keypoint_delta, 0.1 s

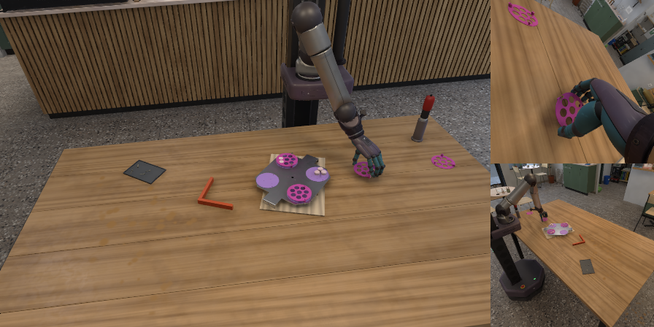R 426 843 1007, -1 100 -4, 74 -2 -67, 80, tips 15 0 125, 21 94 126, 4 96 125, -13 90 122, -27 90 109. Base. Camera 877, -3 62 78, 100 4 0

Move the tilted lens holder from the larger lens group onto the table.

R504512505503499481482499501t500507500i499497500m500497500r500500500l500502499 B500500500
